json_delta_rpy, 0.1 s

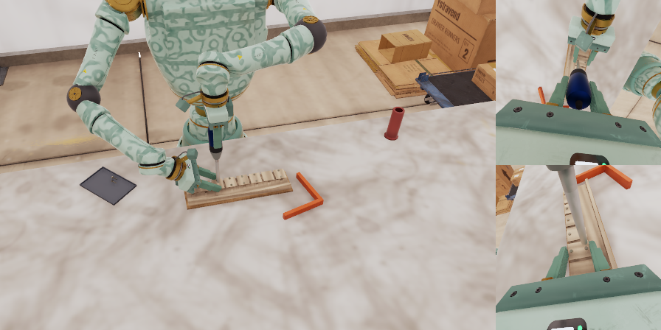R 472 -60 792, -1 81 -59, 100 1 0, 40. L 486 -52 973, 0 -2 -100, -100 -1 0, 37. Base. Camera 1365 -165 1711, -71 16 -69, 22 98 0

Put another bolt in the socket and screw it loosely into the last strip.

{"right": {"position": {"x": -0.4, "y": 0.4, "z": -0.8}, "grip": 0.49}, "left": {"position": {"x": 0.0, "y": 0.2, "z": 3.5}, "grip": 0.25}}
